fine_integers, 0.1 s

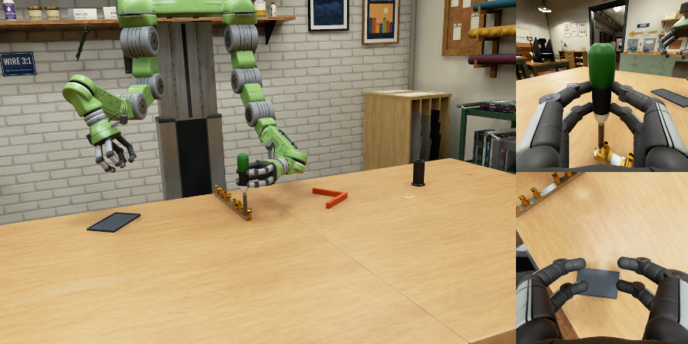R 501 -337 942, 22 36 -91, 86 -51 1, 40, tips 18 -28 130, 18 28 131, -18 28 131, -18 -28 131. L 626 -2 894, 48 -88 1, -88 -48 -1, 22, tips 19 18 145, 18 -20 145, -18 -19 146, -18 19 146. Base. Camera 1858 -417 1242, -91 34 -25, 36 93 -5
50132,-33687,94233,-24947,-14314,-5585,3999,1841,-2791,13036,1842,2807,13071,-1842,2789,13074,-1842,-2794,13083,62602,-222,89420,15487,-9355,15823,2168,1898,1812,14529,1842,-1956,14515,-1842,-1926,14585,-1842,1852,14553,0,0,0

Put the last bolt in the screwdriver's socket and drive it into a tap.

50176,-33677,94222,-24946,-14316,-5577,4000,1841,-2762,13039,1842,2836,13062,-1842,2836,13064,-1842,-2799,13075,62505,-177,88984,15555,-9382,15770,676,1843,-1184,12930,1742,2440,11716,-1942,2661,11587,-1842,-2634,11463,13,1,0
